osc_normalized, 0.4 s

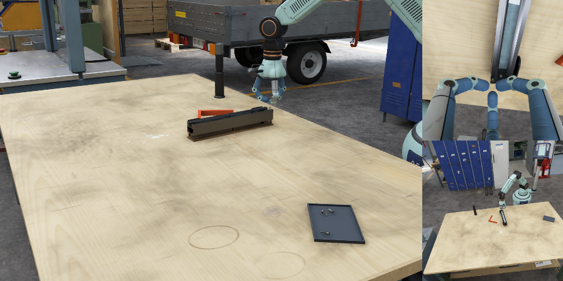R 316 -412 81, 1 -1 -100, -34 -94 0, 13, tips 0 -15 132, 12 7 132, -12 7 132. Base. Camera 1168 827 489, -42 -84 -34, -89 45 -1

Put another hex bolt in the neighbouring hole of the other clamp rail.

[0.001, 0.000, 0.007, 0.000, 0.000, 0.000, 0.81, 0.000, 0.000, 0.000, 0.000, 0.000, 0.000, 0.000, 0.000, 0.000, 0.000, 0.000, 0.000]
